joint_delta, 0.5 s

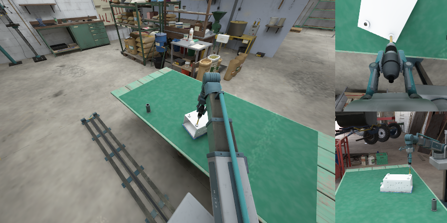R joints -41 108 105 105 0 -108 34, 532 419 290, 1 0 -100, 13 -99 0, 29. Torso joints 580. Base. Head 44 46. Camera 13 226 811, 50 48 -72, 69 -72 0

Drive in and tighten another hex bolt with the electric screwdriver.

R500500500500500500500471
